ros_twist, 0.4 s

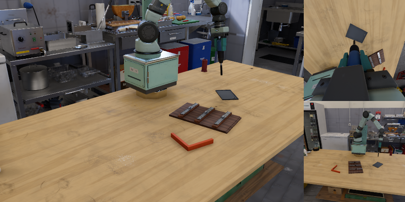R 241 324 269, 20 -5 -98, 98 -2 20, 36. Camera 1220 -1065 647, -69 60 -40, 66 75 0

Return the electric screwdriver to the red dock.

twist: {linear: {x: -0.161, y: 0.171, z: 0.000}, angular: {x: 0.05, y: 0.12, z: 0.28}}
gripper: {position: 0.000}
